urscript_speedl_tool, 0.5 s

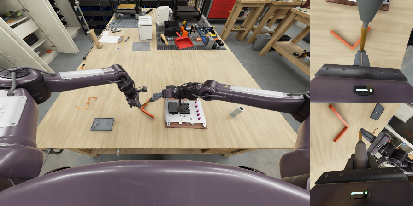R 13 483 392, -79 53 32, -61 -61 -50, 36. L -105 590 385, 23 97 0, 0 0 -100, 3. Base. Head 0 55. Camera 710, 0 82 57, 100 0 0

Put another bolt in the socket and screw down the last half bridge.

speedl(in_tool([0.000, 0.000, 0.001, -0.01, 0.00, 0.01]), a=5) # right
rq_move(255) # right
speedl(in_tool([0.003, 0.001, -0.006, 0.00, 0.00, 0.00]), a=5) # left
rq_move(255) # left
set_base([0.000, 0.000, 0.000])
set_head([0.00, 0.00])
